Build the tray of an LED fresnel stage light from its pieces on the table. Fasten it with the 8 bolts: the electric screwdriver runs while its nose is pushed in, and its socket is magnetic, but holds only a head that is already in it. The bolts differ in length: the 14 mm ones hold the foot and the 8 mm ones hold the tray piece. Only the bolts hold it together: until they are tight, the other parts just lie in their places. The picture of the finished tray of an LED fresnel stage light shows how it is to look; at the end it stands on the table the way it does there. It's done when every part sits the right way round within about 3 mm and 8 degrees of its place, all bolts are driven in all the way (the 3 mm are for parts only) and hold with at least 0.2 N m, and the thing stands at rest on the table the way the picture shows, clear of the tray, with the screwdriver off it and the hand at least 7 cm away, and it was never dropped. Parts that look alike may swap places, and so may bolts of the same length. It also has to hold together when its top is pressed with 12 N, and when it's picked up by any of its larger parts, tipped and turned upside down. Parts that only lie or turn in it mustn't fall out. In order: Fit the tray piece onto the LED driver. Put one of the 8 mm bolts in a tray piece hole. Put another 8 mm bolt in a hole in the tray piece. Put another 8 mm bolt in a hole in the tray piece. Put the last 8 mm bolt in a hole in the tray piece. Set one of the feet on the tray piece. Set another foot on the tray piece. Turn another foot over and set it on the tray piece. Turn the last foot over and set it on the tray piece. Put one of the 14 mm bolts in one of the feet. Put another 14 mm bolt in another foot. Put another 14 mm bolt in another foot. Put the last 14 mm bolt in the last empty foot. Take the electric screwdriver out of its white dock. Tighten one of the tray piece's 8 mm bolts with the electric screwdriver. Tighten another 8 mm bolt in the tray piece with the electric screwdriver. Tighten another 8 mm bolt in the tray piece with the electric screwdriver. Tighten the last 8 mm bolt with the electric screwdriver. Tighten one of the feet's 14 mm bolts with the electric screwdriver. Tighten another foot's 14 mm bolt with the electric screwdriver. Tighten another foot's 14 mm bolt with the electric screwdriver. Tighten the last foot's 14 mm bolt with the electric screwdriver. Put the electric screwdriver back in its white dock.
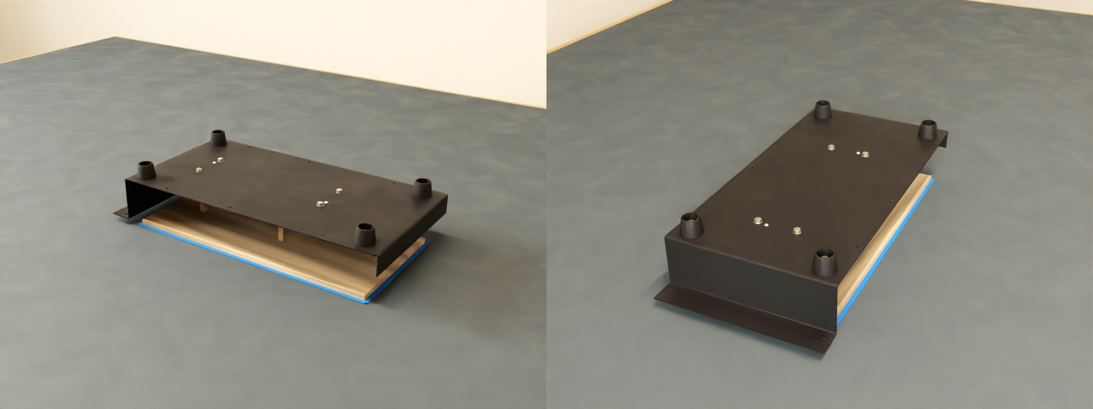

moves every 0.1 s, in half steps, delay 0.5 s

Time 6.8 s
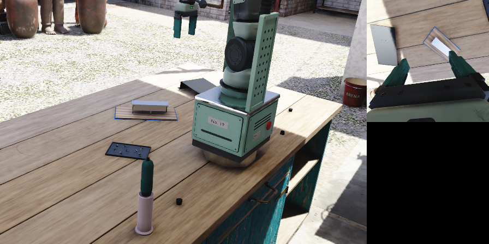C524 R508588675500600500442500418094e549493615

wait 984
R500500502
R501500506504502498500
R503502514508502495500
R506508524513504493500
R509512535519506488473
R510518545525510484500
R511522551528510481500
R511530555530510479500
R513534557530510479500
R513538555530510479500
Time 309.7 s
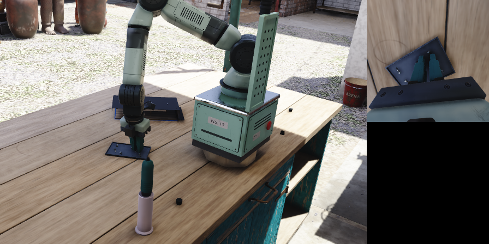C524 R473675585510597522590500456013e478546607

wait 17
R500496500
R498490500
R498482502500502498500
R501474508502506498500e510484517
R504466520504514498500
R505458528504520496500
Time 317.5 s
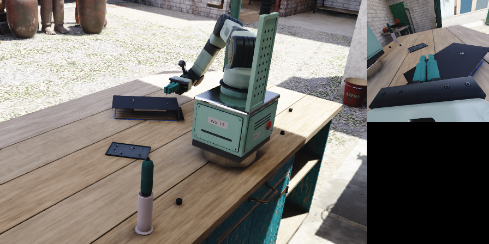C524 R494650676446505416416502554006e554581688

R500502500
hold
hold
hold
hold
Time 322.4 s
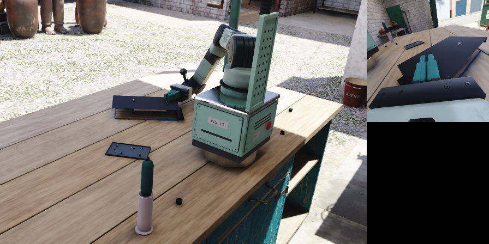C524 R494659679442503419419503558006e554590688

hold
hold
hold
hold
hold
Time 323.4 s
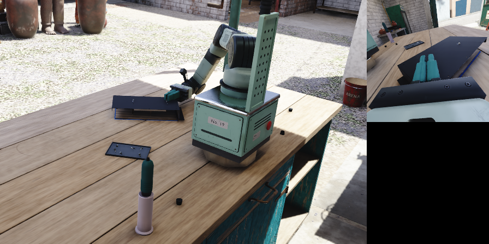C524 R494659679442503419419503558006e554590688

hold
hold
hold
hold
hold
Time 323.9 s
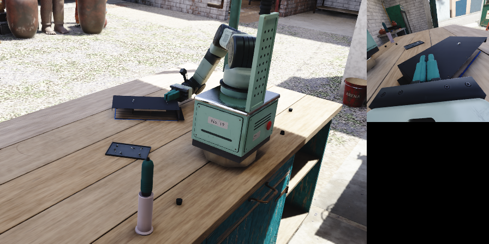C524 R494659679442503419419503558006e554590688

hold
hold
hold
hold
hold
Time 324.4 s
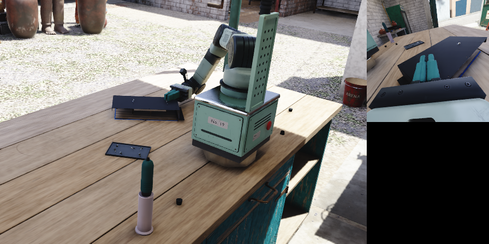C524 R494659679442503419419503558006e554590688

hold
hold
hold
hold
hold
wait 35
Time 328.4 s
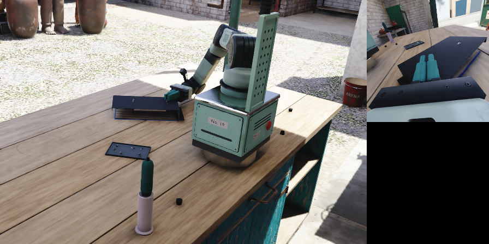C524 R494659679442503419419503558006e554590688

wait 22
R500502500
hold
R500502500
R500504500500500502514
R500504500500500502507
hold
hold
hold
R500496500
R500492500
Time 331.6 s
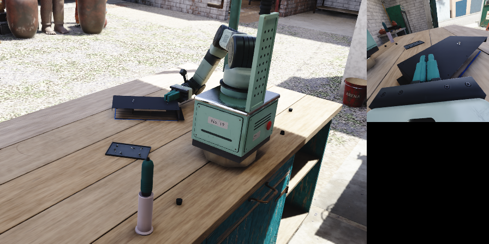C524 R494659679442502419419502558006e554591688

R500488498
R500482496502498498500
R499476494502494498500
R495474490504488498529e492472501
R494476480506482497500
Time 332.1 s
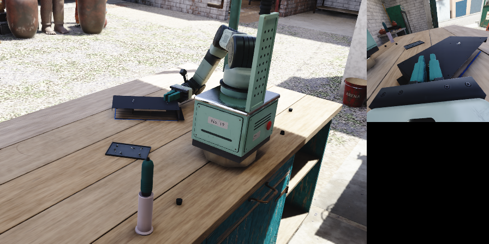C524 R494659679442502419419502558013e554591688

R494478475510476495500
R495484470512470495500
R493486467512466495500
R493490467514464495500
R493492467514464497500
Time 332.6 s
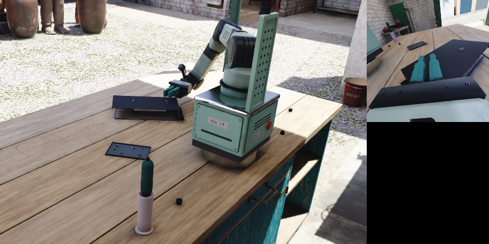C524 R494654677446505416416502554013e553585688

R495494466514464497500
R494494462514464499500
R493494465514464499500
R493496467514464499500
R493498467514464501500
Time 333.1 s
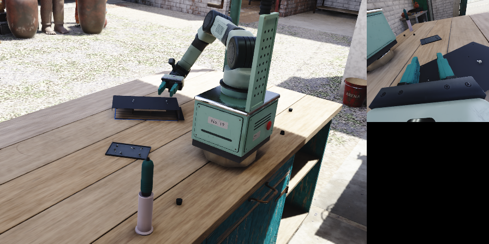C524 R492650668475518405403502526042e542576686

R495498464514466503500
R495498464514464503500
R493500467514464503500
R491498465513464505500
R491500467513466507500
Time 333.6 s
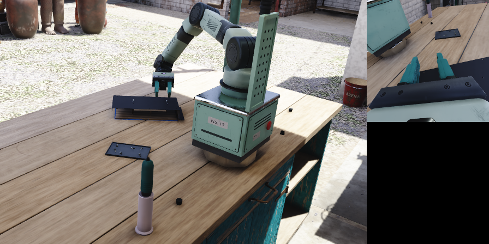C524 R491648659505529404400502495042e527569681

R491500467513464507500
R493500467513464507500
R493502465513464509500
R493504465511466509500e469478467
R493504465511466509500
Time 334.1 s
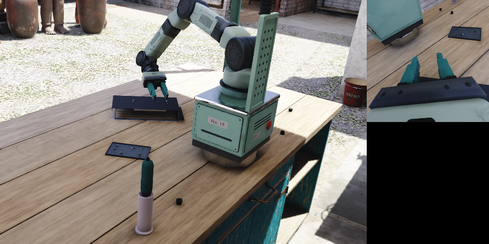C524 R489648650534541416407501463042e515561673

R493504465511466509500
R493502465509464511500
R493504467507464511500
R493504467507464513500
R495506466507466513500
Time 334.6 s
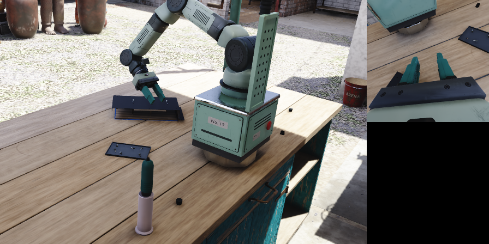C524 R487649639557555439426501432042e504554663

R493504467507466513500
R493506467505466512500
R495506464503464514500
R495508464503464514500
R493508465503466514500e486484463
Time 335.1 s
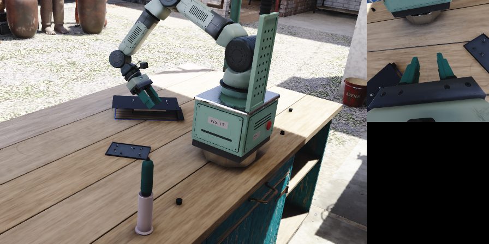C524 R485650630567566465453500412042e496548652

R493510465501466514500
R492510463499464514500
R492510463499464514500
R493512465499466514500
R493514465497466514500
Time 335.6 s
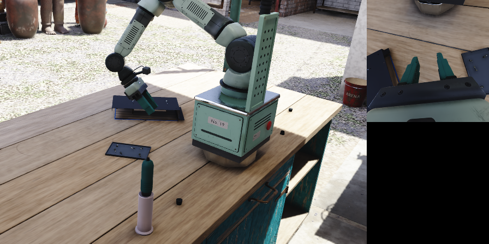C524 R483652620565575490485501401042e491542640

R493514465495466515500
R493514465495466515500
R493516465495464515500
R493516467495464513500
R493516467493466513500e492500475
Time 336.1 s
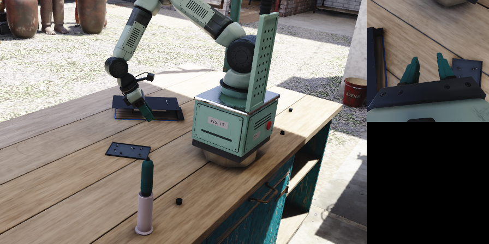C524 R481655610555583510518500402042e488538630

R495518464491466513500
R495520464491466511500
R495520468491466511500
R495524472493470509500
R494526476493476507500
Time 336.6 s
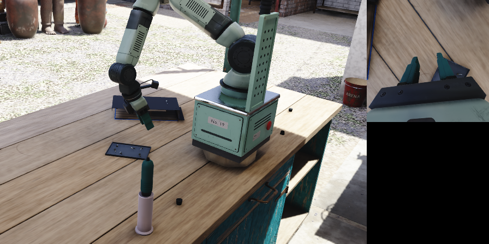C524 R480659601538590522549500413042e485536619

R496526482494482505500
R499524486496486504500
R499520494
R500516498
R500510500
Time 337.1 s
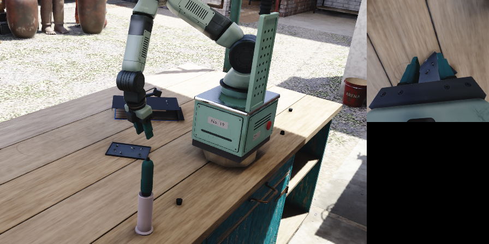C524 R478665592522595524573500432042e483537612

hold
hold
hold
hold
hold
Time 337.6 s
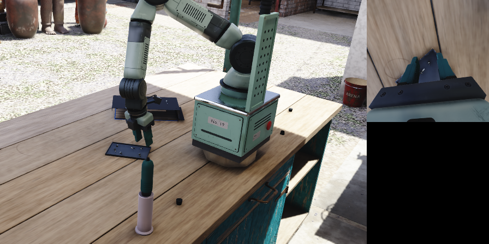C524 R478671590518596523579500438042e480540608

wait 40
R500500500500500500471
R500504500
R498506500
R498508500
R500508500
R500510500
R498512500
R498512498
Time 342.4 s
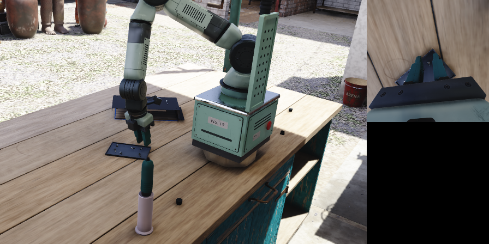C524 R478671590518596523579500438018e480541608

R500510498
R502506500
hold
hold
R500500500500500500487
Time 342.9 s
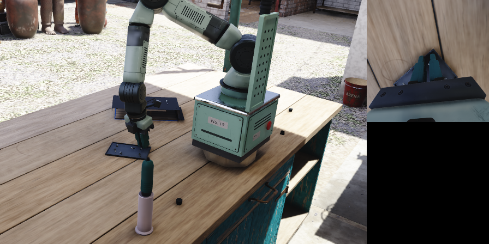C524 R478674590518596523578500438013e479543608

hold
hold
hold
hold
hold
hold
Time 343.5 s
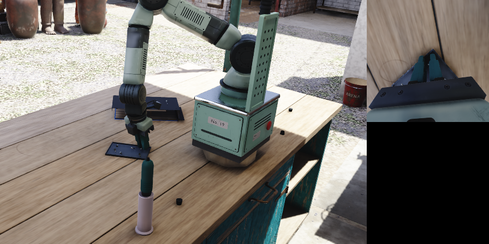C524 R478675590518596523579500438013e478544607

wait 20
R500498500
R500492500
R501484506502498498500
R501478514504496496500
R504474526509494493500
R510472539515492491500
R513474555521490486500
R515476569527488483500e500500504
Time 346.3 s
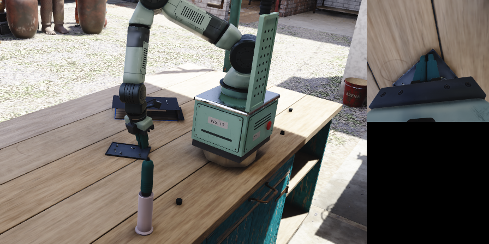C524 R478674590518596523579500438006e478544607

R515480575529486483500
R517482577531484483500
R517484575531484483500
R517484575533486483500
R517484575533484485500
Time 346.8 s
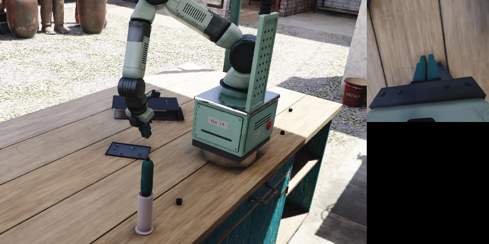C524 R480667600525590537583500444006e480540609

R517482575531484487500
R519480576533484487500
R519480576533486489500
R520482578533484489500e487532491
R517482577533484489500
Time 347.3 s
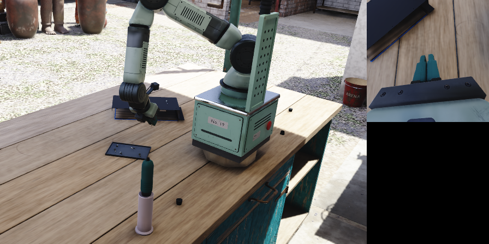C524 R484662621530571564590501457006e479543606

R517482577533484491500
R517482577533484493500
R520482578533484493500
R519484573531486493500
R516490563530488495500
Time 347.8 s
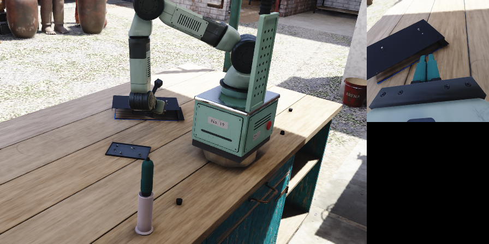C524 R489658641527547584595501469006e476549602

R513496555526488498500
R510506541518492498500
R506516524510496499500
R503520512506496499500
R500520504
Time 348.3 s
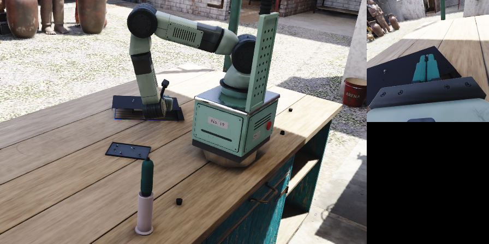C524 R494653662516517597599501483006e472562600

R500518500
R500514498
hold
R500502500
hold
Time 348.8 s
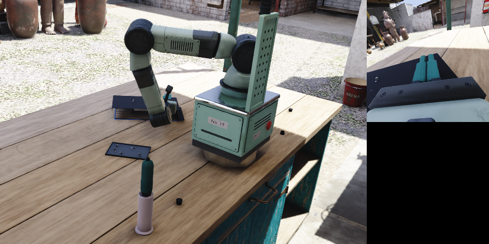C524 R496655671509502600600501491006e470576601

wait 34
R500502500
R500504498
R500504498
R500504500
R498506500
R498506500e501504508
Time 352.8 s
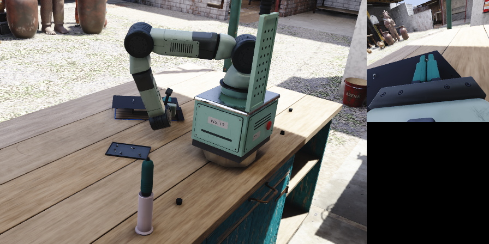C524 R496658671509502600600501491006e470579601

hold
R500506500498500500500
hold
hold
hold
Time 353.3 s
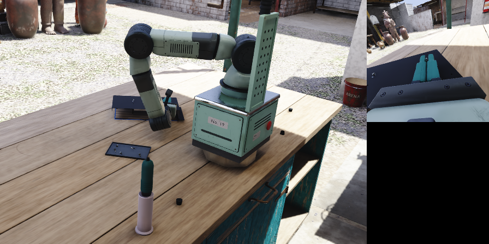C524 R496659671509501600600501491006e469580601

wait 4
R500504498
hold
R500502496
hold
R500502498
R498504498
hold
hold
hold
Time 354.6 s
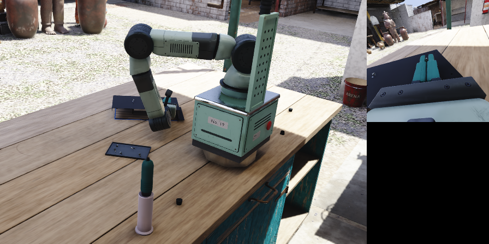C524 R496659671509501600600501490006e470580602

hold
hold
hold
hold
hold
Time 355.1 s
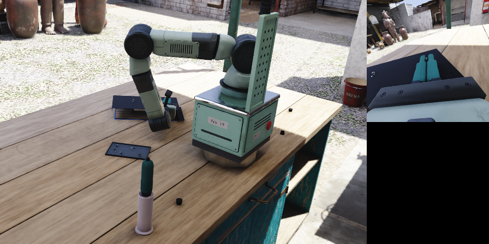C524 R496659671510502600600501490006e470580602

hold
hold
hold
hold
hold
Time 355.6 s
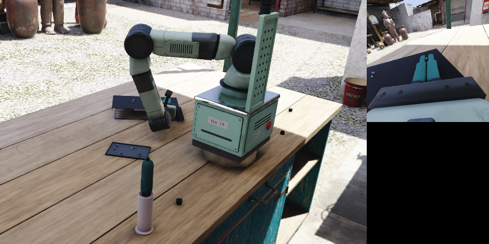C524 R496659671510502600600501490006e470580602

hold
hold
hold
hold
hold
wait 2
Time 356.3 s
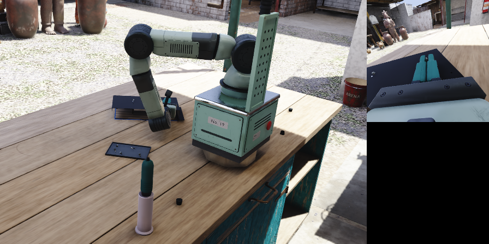C524 R496659671510502600600501490006e470580602

hold
hold
hold
hold
hold
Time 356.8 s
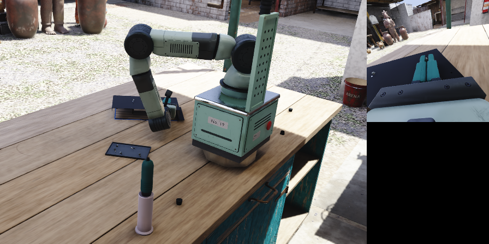C524 R496659671510502600600501490006e470580602

hold
hold
hold
hold
hold
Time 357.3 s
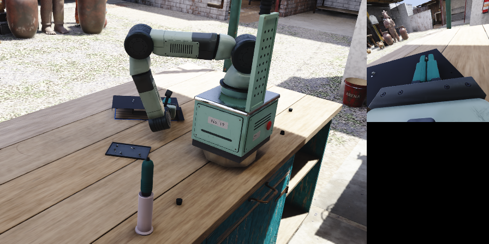C524 R496659671510502600600501490006e470580602

hold
hold
hold
hold
hold
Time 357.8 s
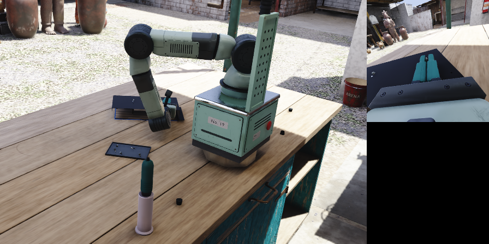C524 R496659671510502600600501490006e470580602

hold
hold
hold
hold
hold
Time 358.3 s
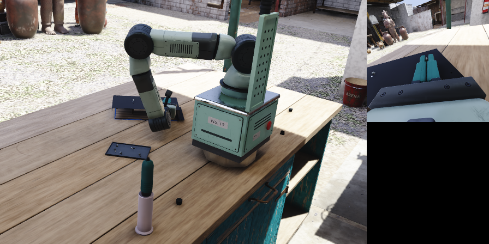C524 R496659671510502600600501490006e470580602

R498500498500500500514
R498500498500500500507
hold
R500500498
hold
R500496500
R500492500
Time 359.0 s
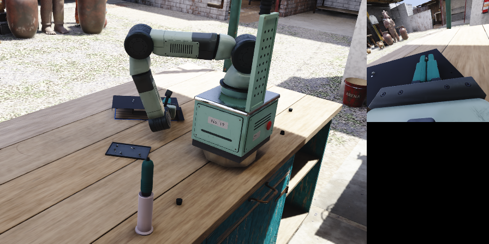C524 R496659671510502599599501490006e470580602

R498484500
R496478498498498500500
R483474492494496501500
R466470483490496501529
R447470473482494502500
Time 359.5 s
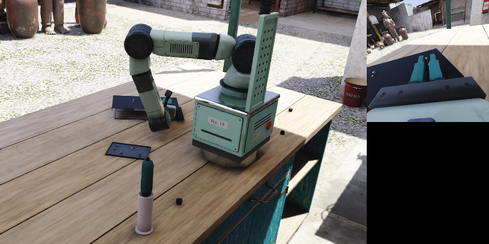C524 R496659670510502600600501490013e470580602

R428474463476490500500
R421480453470486501500
R418484446468484501500
R420488437466484499500
R423494431466484497500
